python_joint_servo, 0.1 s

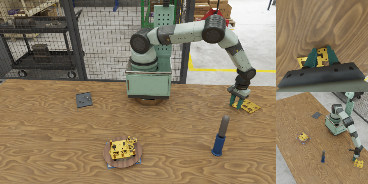R joints -69 69 22 81 -37 40 -25, 76 513 17, 2 -4 -100, -73 -68 1, 35. Camera 1105 63 806, -82 -10 -57, -10 99 -3
arm.servo_j([-1.202, 1.201, 0.387, 1.417, -0.644, 0.690, -0.438])
arm.gripper.move(0.035)

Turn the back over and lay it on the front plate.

arm.servo_j([-1.220, 1.202, 0.383, 1.389, -0.637, 0.744, -0.437])
arm.gripper.move(0.000)
